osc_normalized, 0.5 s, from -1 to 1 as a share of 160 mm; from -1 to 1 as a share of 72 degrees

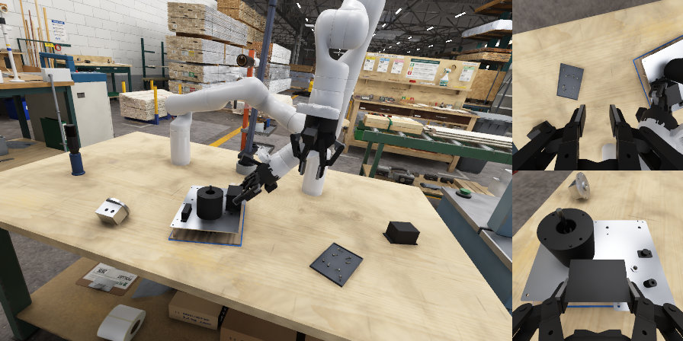R 406 104 98, 19 -68 -71, -96 -27 0, 70. L 496 318 272, 0 0 -100, -19 -98 0, 35. Camera 1110 328 501, -89 -22 -39, -28 95 10

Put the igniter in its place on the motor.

[0.000, -0.002, -0.028, 0.000, 0.000, 0.000, -0.41, 0.000, 0.000, 0.000, 0.000, 0.000, 0.000, 0.17]
